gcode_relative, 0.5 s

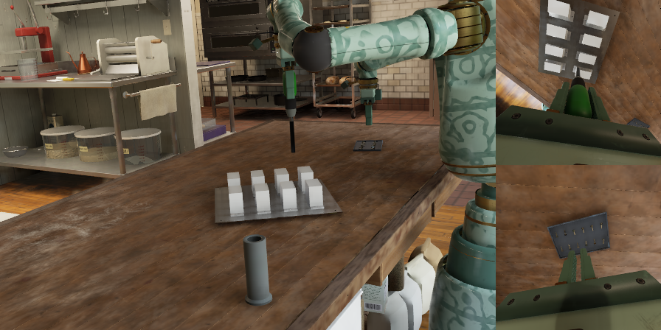R 490 -366 93, 0 0 -100, 27 -96 0, 9. L 489 231 281, 0 0 -100, 57 -82 0, 34. Base. Camera -202 1546 476, 52 -82 -25, -85 -52 -7

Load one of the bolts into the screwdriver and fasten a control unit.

T1 G91 G1 X6.4 Y8.8 Z-47.9 A0.3 B-0.1 C-0.5 S9.7
T2 G91 G1 X0.0 Y0.0 Z0.0 A0.0 B0.0 C0.0 S0.9
